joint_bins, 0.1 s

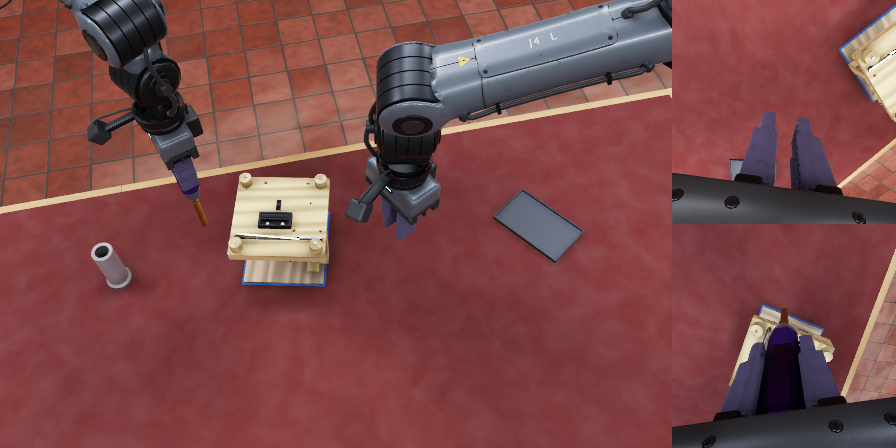R joints 91 22 -117 97 -64 -3 16, 456 -109 297, 0 0 -100, -53 -85 0, 29. L joints 82 47 -105 113 -73 -12 -51, 399 230 304, -1 0 -100, -42 -91 1, 18. Torso joints 638. Base. Camera 874 406 1078, -47 -28 -84, -46 89 -4

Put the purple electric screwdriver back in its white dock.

125 134 128 118 130 130 137 52 127 127 127 126 130 127 126 48 131 128 128 128
